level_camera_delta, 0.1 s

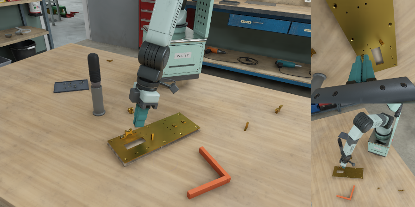R -36 447 597, -19 97 -13, 43 -4 -90, 6. Camera 506, 2 53 85, 100 -4 0

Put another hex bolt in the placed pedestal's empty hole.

R502511501500500500494
